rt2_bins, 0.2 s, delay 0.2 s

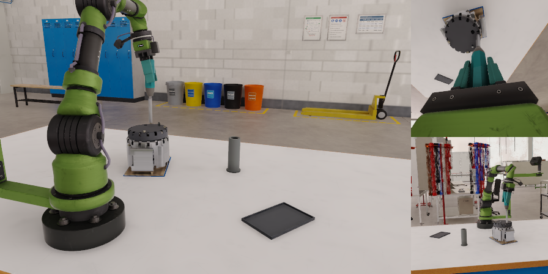R 459 76 294, 5 -19 -98, 95 30 -1, 36. Camera -504 -452 383, 91 31 -26, 33 -94 1

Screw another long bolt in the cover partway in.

0 128 130 128 128 128 128 254
